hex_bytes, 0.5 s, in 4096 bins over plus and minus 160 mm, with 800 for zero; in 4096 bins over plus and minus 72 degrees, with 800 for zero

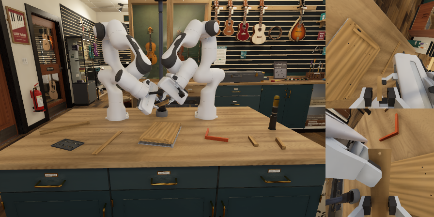R -33 258 1053, 69 63 35, -21 64 -74, 26. L 18 233 1032, -58 76 -28, -67 -65 -37, 23. Camera 463, 0 26 97, 100 1 0

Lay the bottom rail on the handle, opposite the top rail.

800800800800800800FFF80F7F17258017FB803B66
